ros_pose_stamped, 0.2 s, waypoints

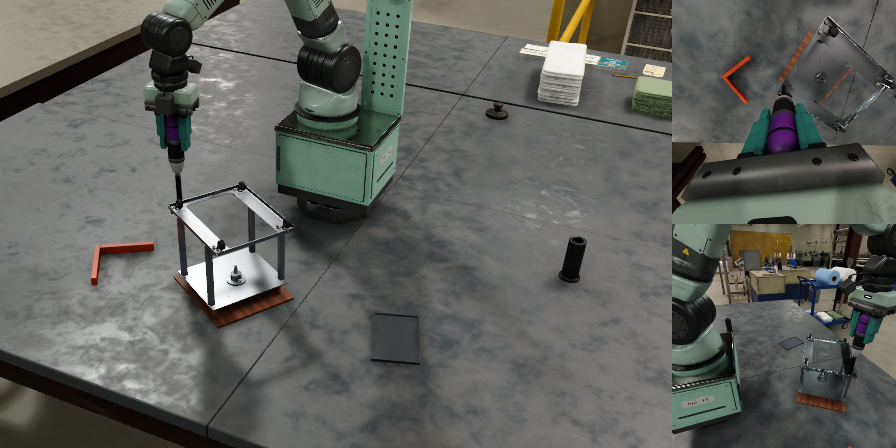R 441 -177 331, -1 0 -100, -21 98 0, 33. Camera 1627 648 1026, -79 -31 -53, -39 92 4
pose: {position: {x: 0.4413, y: -0.1767, z: 0.3313}, orientation: {x: 0.104, y: -0.995, z: -0.001, w: 0.003}}
gripper: {position: 0.0330}

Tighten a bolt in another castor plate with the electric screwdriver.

pose: {position: {x: 0.4412, y: -0.1766, z: 0.3273}, orientation: {x: 0.103, y: -0.995, z: 0.000, w: 0.000}}
gripper: {position: 0.0000}
